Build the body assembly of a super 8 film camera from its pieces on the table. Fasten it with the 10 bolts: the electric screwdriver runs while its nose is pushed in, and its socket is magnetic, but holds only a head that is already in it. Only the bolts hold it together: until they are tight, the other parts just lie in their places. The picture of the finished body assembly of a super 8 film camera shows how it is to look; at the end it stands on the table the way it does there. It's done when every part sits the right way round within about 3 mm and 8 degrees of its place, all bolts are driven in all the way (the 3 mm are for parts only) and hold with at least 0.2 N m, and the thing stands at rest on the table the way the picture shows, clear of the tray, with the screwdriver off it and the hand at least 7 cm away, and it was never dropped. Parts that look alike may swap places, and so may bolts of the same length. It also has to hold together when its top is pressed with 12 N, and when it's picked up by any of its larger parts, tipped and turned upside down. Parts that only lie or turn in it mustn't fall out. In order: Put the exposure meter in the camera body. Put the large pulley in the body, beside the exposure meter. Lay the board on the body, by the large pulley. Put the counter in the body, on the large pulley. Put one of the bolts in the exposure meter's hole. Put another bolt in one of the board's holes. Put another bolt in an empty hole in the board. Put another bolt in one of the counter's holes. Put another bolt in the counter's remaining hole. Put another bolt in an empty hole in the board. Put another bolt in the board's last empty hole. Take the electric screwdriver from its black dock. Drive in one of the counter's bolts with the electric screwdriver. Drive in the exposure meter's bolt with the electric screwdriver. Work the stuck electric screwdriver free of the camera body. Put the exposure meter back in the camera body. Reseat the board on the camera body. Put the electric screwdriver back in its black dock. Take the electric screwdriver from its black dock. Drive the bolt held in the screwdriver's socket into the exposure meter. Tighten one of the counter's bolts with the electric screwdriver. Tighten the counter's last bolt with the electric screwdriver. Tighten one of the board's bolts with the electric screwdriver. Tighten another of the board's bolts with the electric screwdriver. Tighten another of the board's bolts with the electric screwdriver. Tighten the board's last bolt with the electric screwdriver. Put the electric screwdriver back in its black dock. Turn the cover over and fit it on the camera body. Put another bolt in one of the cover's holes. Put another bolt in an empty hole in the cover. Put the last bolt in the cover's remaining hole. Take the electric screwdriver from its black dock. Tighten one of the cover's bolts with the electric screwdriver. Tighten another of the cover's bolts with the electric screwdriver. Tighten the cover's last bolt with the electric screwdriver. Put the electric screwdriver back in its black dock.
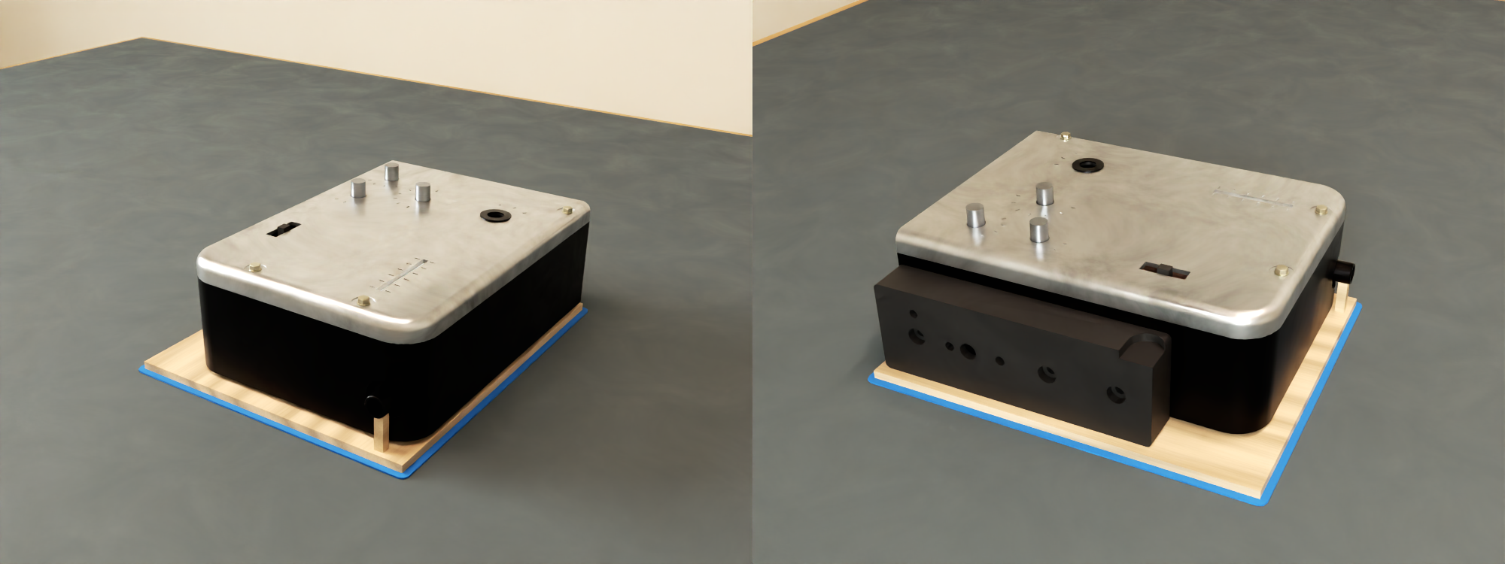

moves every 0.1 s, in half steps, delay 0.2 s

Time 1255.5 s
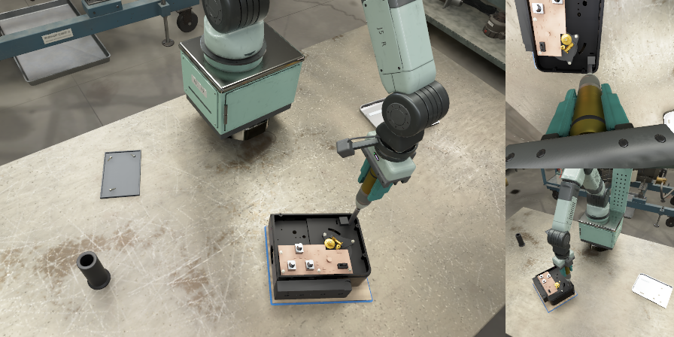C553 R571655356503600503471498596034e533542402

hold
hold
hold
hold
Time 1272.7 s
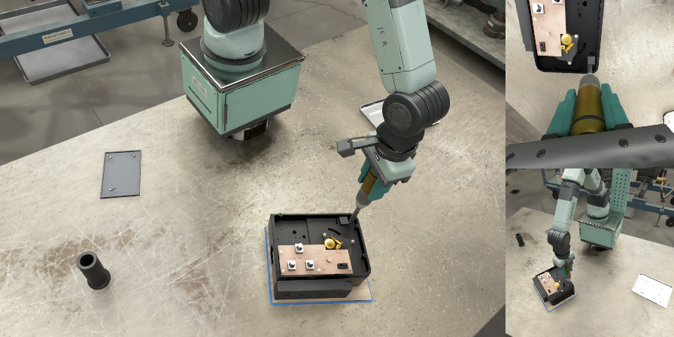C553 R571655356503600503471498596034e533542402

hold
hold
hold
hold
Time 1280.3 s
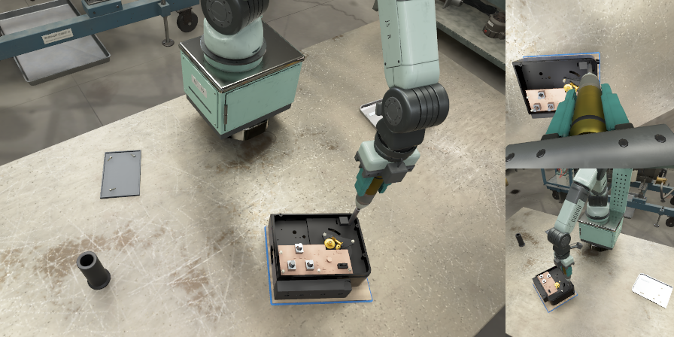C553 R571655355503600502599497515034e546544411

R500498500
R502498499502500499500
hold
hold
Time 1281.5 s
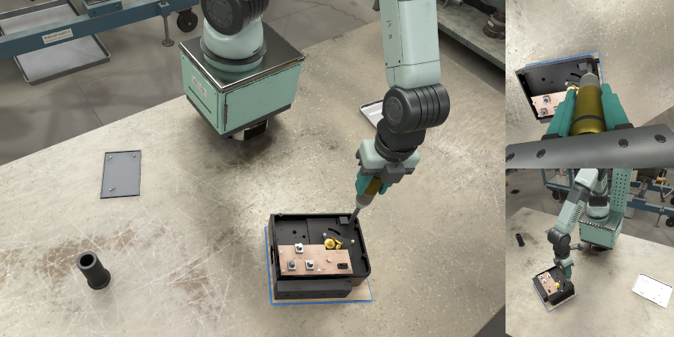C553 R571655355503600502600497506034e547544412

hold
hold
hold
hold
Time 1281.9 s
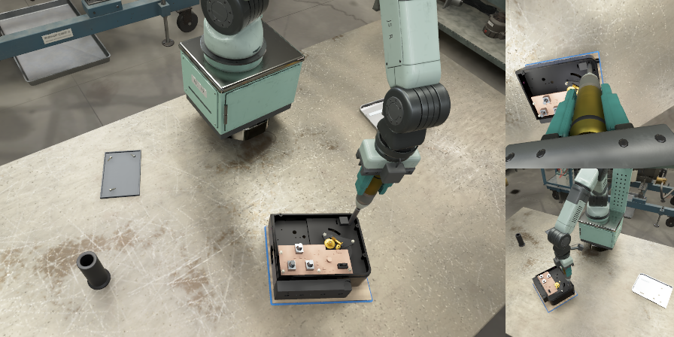C553 R571655355503600502600497506034e547544412

hold
hold
hold
hold
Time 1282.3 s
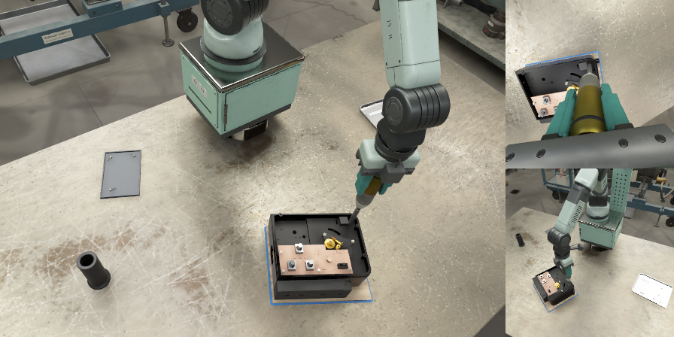C553 R571655355503600502600497506034e547544412

hold
hold
hold
hold
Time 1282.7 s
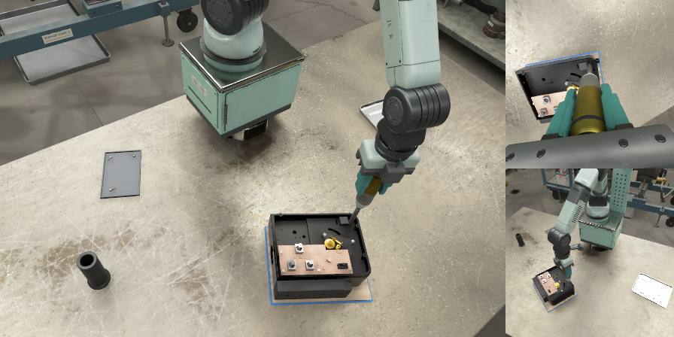C553 R571655355503600502600497506034e547544412

hold
hold
hold
hold
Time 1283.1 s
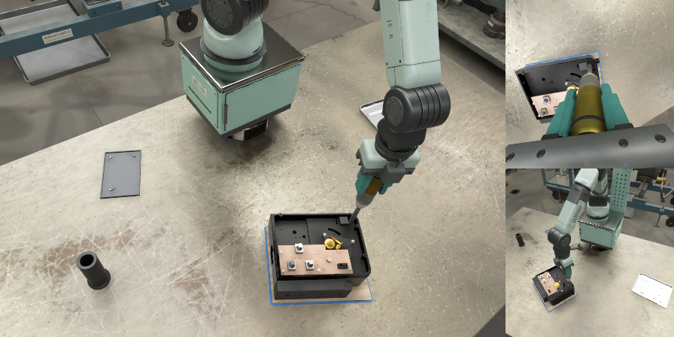C553 R571655355503600502600497506034e547544412

hold
hold
hold
hold
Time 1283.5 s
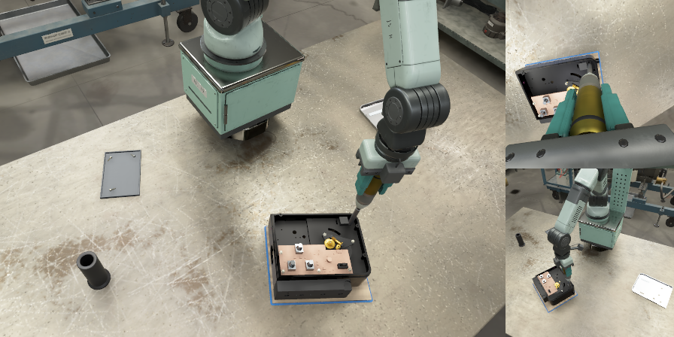C553 R571655355503600502600497506034e547544412

hold
hold
hold
hold
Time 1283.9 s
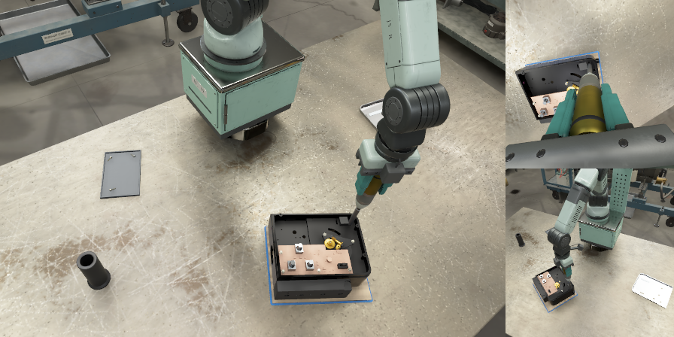C553 R571655355503600502600497506034e547544412

hold
hold
hold
hold
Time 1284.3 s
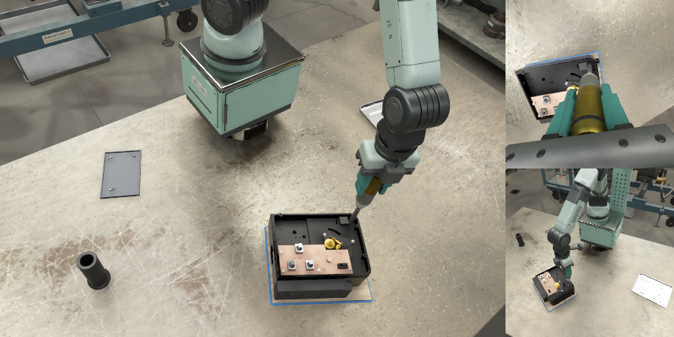C553 R571655355503600503600497506034e547544412

hold
hold
hold
hold
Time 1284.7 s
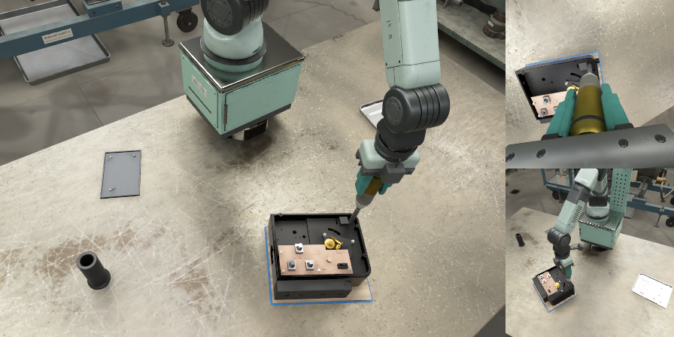C553 R571655355503600502600497506034e547544412

hold
hold
hold
hold
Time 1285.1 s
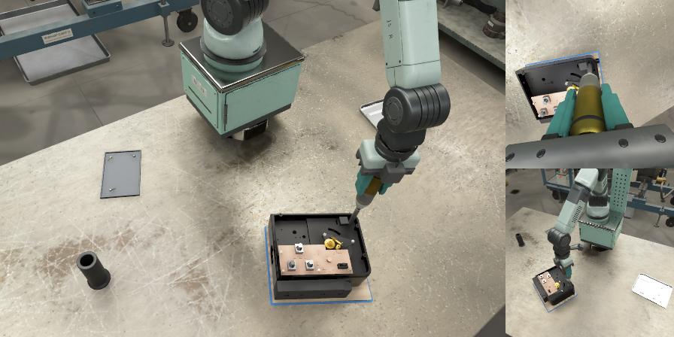C553 R571655355503600502600497506034e547544412

hold
hold
hold
hold
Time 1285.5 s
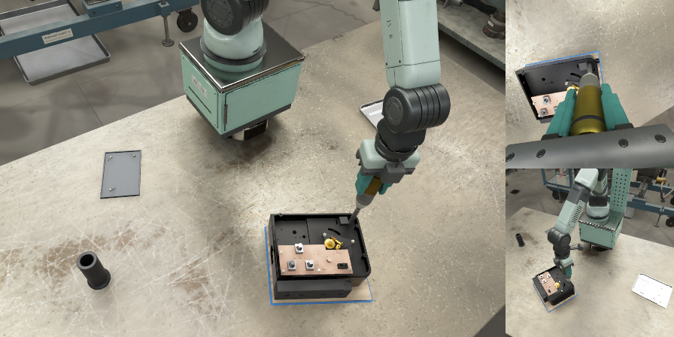C553 R571655355503600502600497506034e547544412

hold
hold
hold
hold
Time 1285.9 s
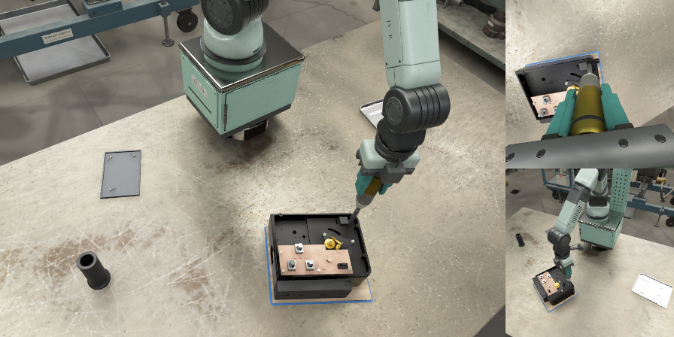C553 R571655355503600502600497506034e547544412

hold
hold
hold
hold
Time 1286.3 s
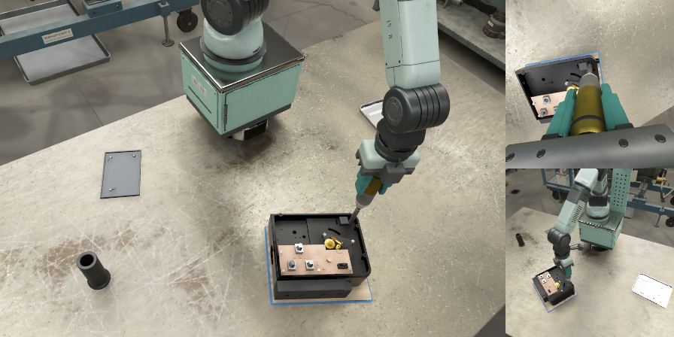C553 R571655355503600503600497506034e547544412

hold
hold
hold
hold
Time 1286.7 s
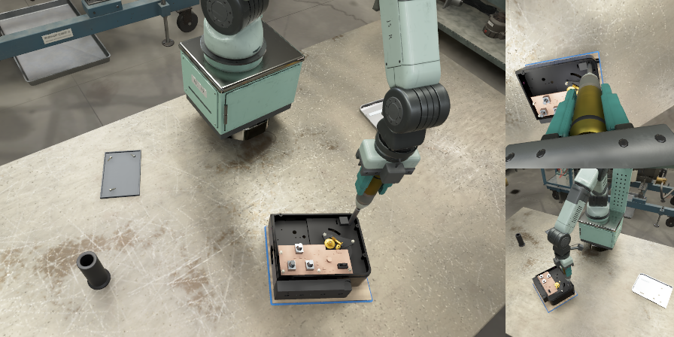C553 R571655355503600503600497506034e547544412

hold
hold
hold
hold
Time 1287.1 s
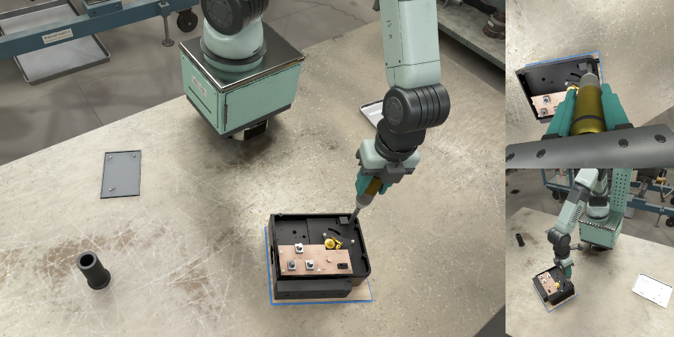C553 R571655355503600503600497506034e547544412

hold
hold
hold
hold
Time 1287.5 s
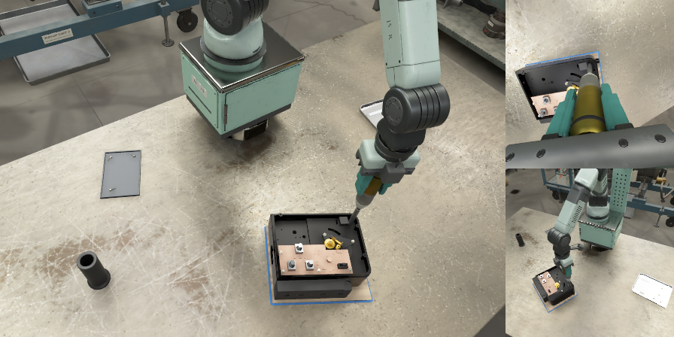C553 R571655355503600502600497506034e547544412

hold
hold
hold
hold
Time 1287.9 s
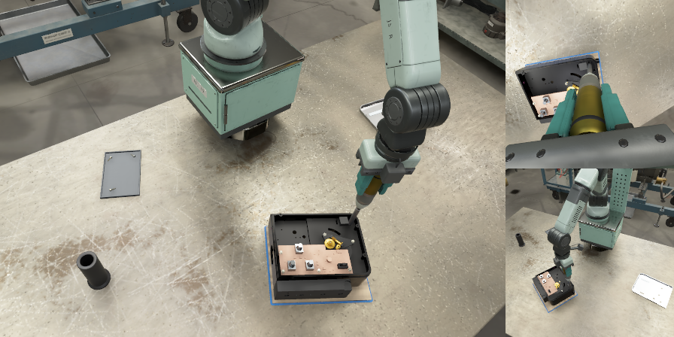C553 R571655355503600502600497506034e547544412

hold
hold
hold
hold
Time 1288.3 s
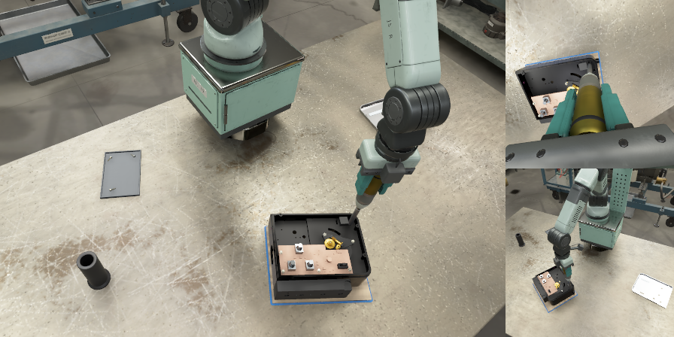C553 R571655355503600502600497506034e547544412

hold
hold
hold
hold
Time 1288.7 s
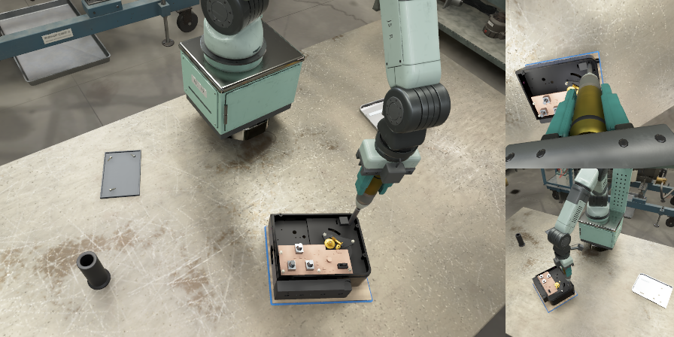C553 R571655355503600502600497506034e547544412

hold
hold
hold
hold
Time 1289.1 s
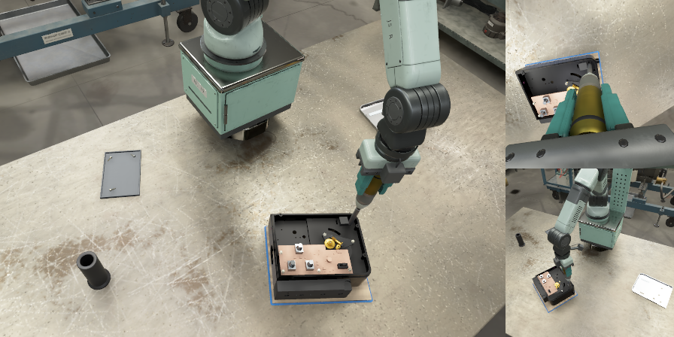C553 R571655355503600502600497506034e547544412

hold
hold
hold
hold
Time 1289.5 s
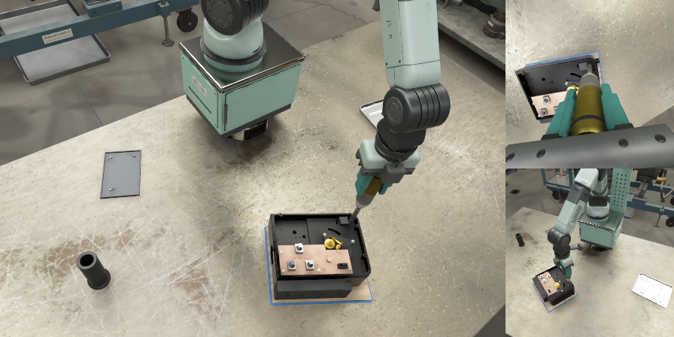C553 R571655355503600502600497506034e547544412

hold
hold
hold
hold
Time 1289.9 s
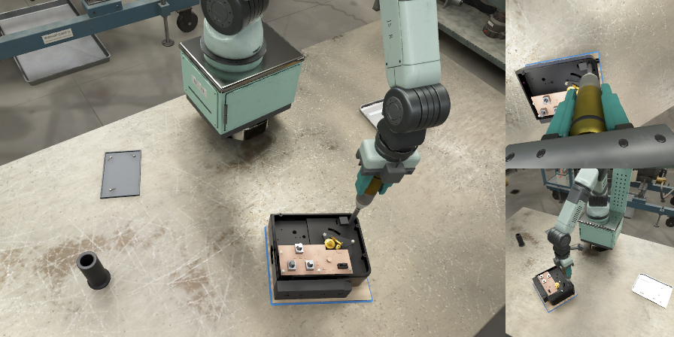C553 R571655355503600502600497506034e547544412

hold
hold
hold
hold
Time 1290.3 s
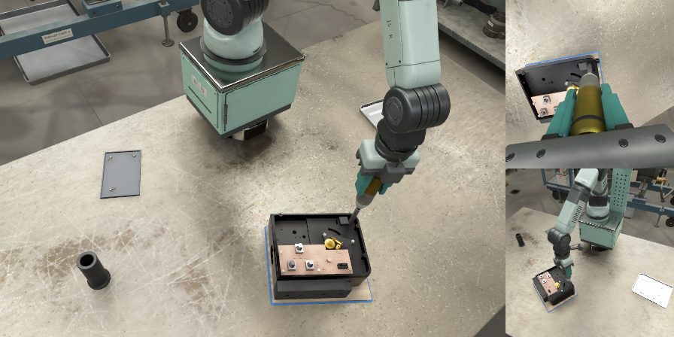C553 R571655355503600502600497506034e547544412

hold
hold
hold
hold
